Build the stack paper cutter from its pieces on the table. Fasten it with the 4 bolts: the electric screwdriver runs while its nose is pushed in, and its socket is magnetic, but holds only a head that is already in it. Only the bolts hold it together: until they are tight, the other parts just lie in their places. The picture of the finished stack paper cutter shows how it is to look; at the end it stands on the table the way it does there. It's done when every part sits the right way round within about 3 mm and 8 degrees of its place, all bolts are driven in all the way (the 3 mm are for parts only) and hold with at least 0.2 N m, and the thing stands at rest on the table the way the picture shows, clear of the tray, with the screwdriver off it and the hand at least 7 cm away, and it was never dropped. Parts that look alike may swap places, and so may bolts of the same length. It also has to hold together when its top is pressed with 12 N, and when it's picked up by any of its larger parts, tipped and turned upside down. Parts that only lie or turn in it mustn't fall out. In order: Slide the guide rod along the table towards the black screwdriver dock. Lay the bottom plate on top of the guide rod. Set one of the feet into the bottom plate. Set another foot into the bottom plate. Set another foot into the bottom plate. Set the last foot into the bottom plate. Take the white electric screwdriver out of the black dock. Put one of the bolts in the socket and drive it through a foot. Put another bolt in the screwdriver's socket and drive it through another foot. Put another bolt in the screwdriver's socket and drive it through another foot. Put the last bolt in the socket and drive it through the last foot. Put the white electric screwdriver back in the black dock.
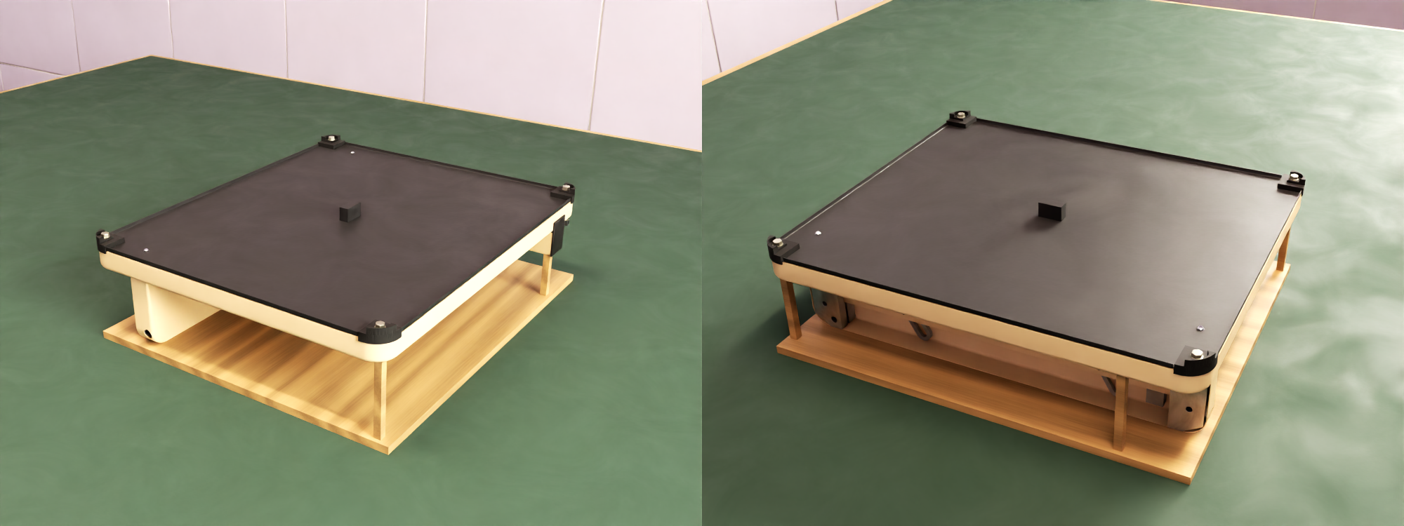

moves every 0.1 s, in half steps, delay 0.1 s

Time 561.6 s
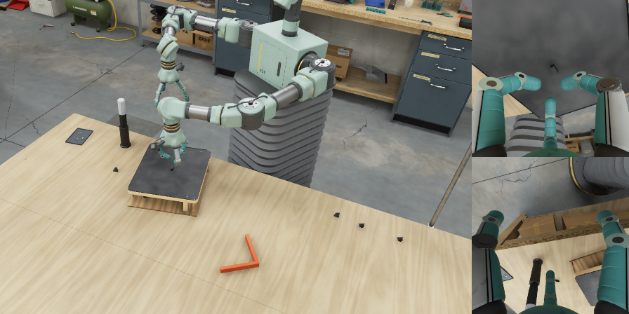C538 R445748672500600500544500410142t500418647i572541646m429541647e449681742 L464756571505600505402504519031t500524633i521488632m480488632e532694560

L619494476501544502500
L638504474501548502500e612514409
L648514473501548502500
L653520473503548501500
L652522472503548501500
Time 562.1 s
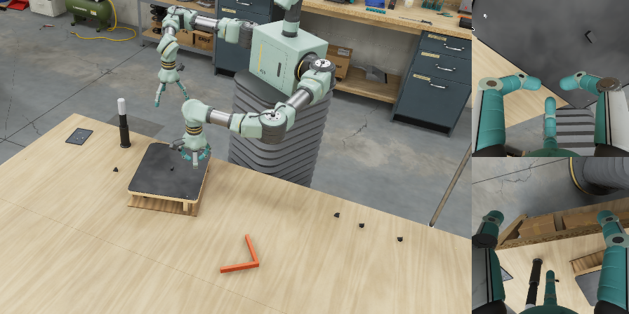C538 R445748672500600500544500410142t500418647i572541646m429541647e449681742 L488757566504600503412502547031t500524633i521488632m480488632e553695542

L650524473503550501500
L647522470501550502500
L645520471501550502500m499499500
L645518471501550502500
L644516473501550502500
